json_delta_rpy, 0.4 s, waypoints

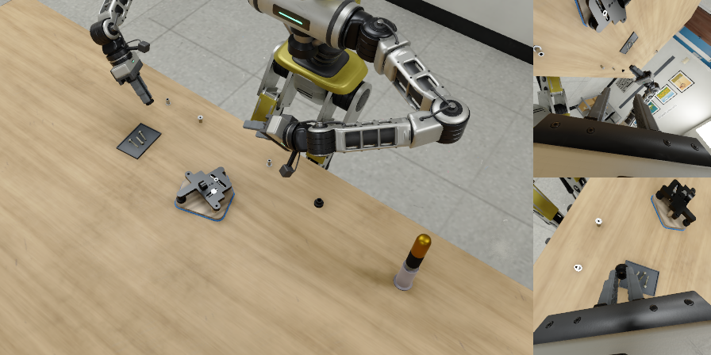R 411 -280 105, 0 57 -82, 76 53 37, 16. L 396 101 219, 0 -89 -45, 47 -40 79, 41. Base. Camera 1108 648 1228, -49 -34 -80, -60 80 2

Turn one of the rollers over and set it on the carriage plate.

{"right": {"position": {"x": -33.0, "y": 135.7, "z": 39.1}, "rotation": {"roll": 27.9, "pitch": 0.0, "yaw": 0.2}, "grip": 0.08}, "left": {"position": {"x": -49.1, "y": -51.3, "z": -34.5}, "rotation": {"roll": -25.8, "pitch": 11.3, "yaw": 0.4}}, "base": {"forward": 0.0, "left": -0.1, "turn_left": 0.0}}
